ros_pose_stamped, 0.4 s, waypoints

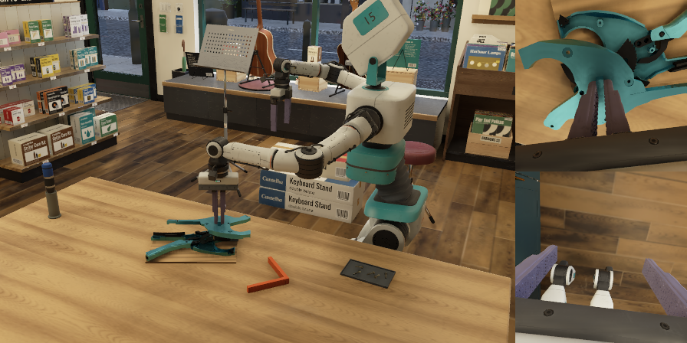R 486 -66 243, 0 0 -100, -1 -100 0, 128. L 424 572 82, 0 1 -100, 89 45 0, 10. Base. Camera -357 1870 868, 41 -83 -37, -90 -45 1
right_pose: {position: {x: 0.4860, y: -0.0660, z: 0.2431}, orientation: {x: -1.000, y: 0.004, z: 0.002, w: 0.001}}
right_gripper: {position: 0.1280}
left_pose: {position: {x: 0.4242, y: 0.5724, z: 0.0817}, orientation: {x: -0.523, y: -0.852, z: -0.002, w: 0.004}}
left_gripper: {position: 0.0100}
base: {forward: 0.0000, left: 0.0000, turn_left: 0.000}

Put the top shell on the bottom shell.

right_pose: {position: {x: 0.4849, y: -0.0657, z: 0.2438}, orientation: {x: -1.000, y: 0.003, z: 0.000, w: 0.001}}
left_pose: {position: {x: 0.4224, y: 0.5726, z: 0.0830}, orientation: {x: -0.523, y: -0.853, z: -0.003, w: 0.003}}
left_gripper: {position: 0.0004}
base: {forward: 0.0556, left: 0.0000, turn_left: -0.003}
